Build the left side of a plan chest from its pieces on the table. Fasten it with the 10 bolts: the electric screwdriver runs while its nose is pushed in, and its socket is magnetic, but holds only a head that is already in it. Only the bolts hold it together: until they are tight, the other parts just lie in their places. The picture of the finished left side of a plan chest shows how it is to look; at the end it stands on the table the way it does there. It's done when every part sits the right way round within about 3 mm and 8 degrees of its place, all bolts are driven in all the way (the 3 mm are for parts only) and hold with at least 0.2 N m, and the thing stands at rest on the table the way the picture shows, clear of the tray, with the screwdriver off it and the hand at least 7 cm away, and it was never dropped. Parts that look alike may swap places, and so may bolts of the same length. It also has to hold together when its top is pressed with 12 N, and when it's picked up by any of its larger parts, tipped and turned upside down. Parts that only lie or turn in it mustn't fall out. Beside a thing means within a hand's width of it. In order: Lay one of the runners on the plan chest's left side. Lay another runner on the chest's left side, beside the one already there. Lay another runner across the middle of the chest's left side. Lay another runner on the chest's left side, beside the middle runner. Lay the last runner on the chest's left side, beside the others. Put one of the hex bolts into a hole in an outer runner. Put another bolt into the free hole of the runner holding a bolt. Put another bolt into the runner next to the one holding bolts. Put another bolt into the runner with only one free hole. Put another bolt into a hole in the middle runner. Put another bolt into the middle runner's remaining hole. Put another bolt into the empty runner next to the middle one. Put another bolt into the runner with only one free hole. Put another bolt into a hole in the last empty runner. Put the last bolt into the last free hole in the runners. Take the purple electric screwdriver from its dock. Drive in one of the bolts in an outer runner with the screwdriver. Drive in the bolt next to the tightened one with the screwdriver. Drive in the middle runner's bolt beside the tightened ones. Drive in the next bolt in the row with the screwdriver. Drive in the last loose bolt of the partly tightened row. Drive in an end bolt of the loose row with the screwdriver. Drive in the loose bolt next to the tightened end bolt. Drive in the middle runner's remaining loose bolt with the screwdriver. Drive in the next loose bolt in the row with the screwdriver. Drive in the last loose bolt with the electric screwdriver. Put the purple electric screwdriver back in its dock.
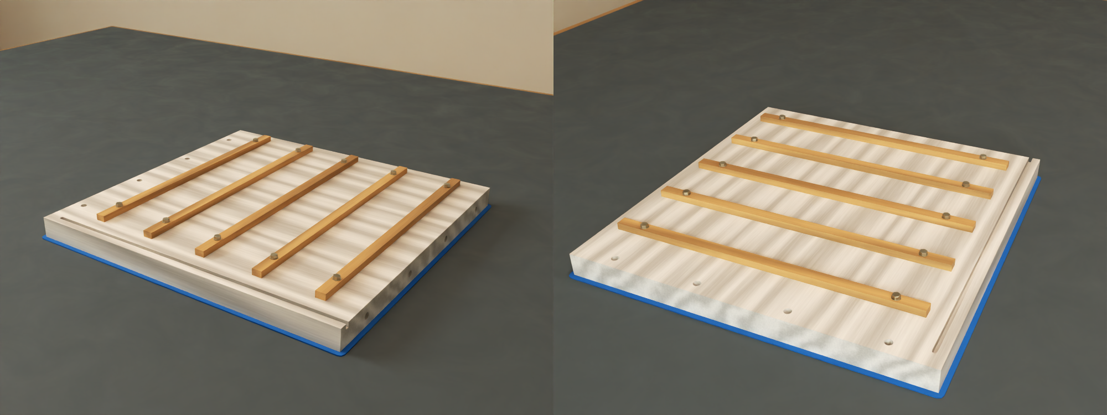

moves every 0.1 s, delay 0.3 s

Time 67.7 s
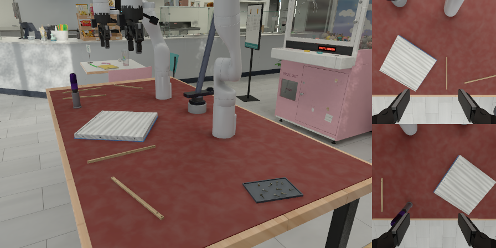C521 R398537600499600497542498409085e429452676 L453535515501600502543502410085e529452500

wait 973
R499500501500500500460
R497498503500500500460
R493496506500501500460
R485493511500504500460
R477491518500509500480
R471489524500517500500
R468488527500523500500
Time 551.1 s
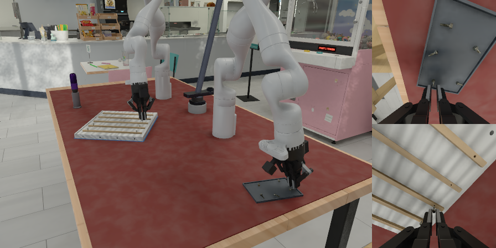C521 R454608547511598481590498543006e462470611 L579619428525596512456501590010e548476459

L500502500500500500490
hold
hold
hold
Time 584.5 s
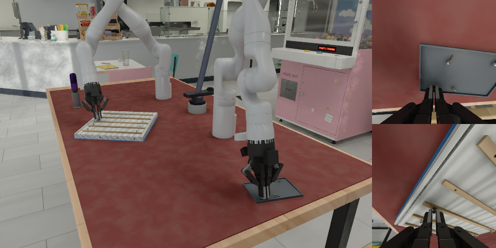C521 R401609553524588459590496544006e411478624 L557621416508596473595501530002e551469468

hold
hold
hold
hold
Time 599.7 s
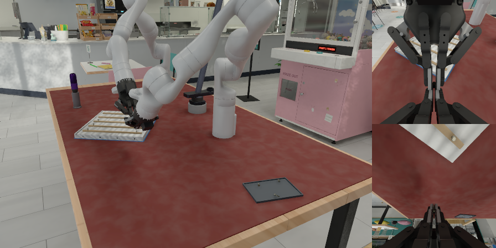C521 R455590496532576443589495544006e440482603 L454599496462563568589504545013e544496442

hold
hold
hold
R501501501 L500499499
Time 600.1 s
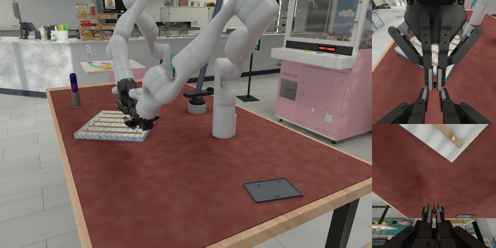C521 R454590496532576443590496544006e440482603 L455599497463563568589504545010e543496443

R500500504 L501498495
R499500510 L505497490
R496499519500499500500 L514498484500500500503
R495499527501498501500 L524499481501498498503
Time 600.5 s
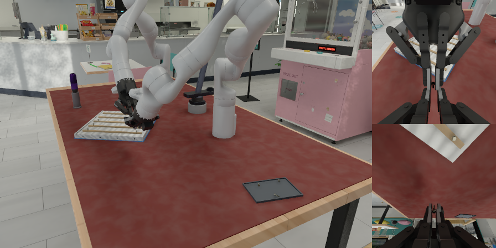C521 R455590496532576443589495544006e440482603 L455598496463563568589504545011e544496443

R497503538503494503500 L532500478502493491503
R500507545504491504500 L535502479503489485496
R500508549505490505500 L533503481504485481500
R502509550506489505500 L532504482504483479500
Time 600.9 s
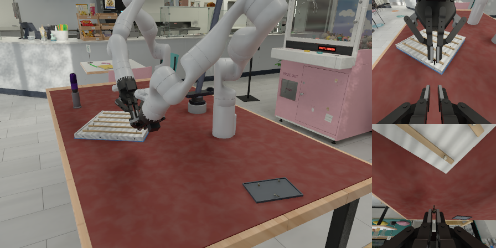C521 R454590508533577446588496548006e437477609 L464598488463564567587499549014e551494445

R502509551506489505500 L531503482503482478500
R501511552506489504500 L531503481502482479500
R502511552506488504500 L531503481502482479500
R503510550506488504500 L532503481502481479500
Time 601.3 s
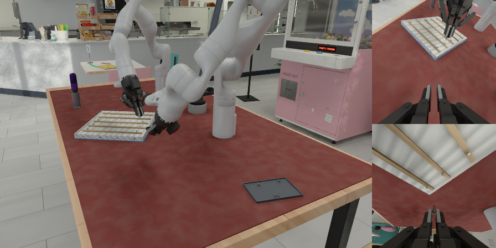C521 R455594526535582455581499559006e436472615 L476599481466570563572476565011e553487449

R502511547506489503500 L532504482502481480500
R501512544505490502500 L532505483501480480500
R502513537503493501500 L532506483501480480500
R502512527501497501500 L531504483500480481500
